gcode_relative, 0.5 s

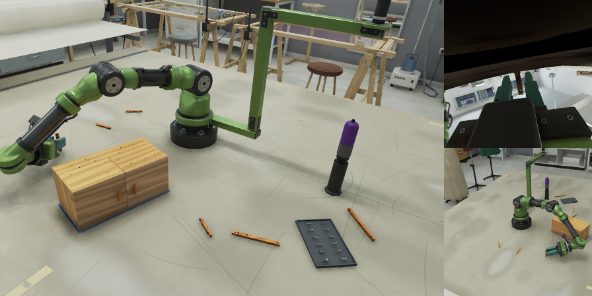R 348 -278 802, -85 -44 -30, 46 -89 0, 26. Camera 879 607 1348, -75 -42 -51, -52 85 6

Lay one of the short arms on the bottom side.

G91 G1 X-1.3 Y-0.6 Z1.8 A9.5 B-17.3 C-1.4 S33.6
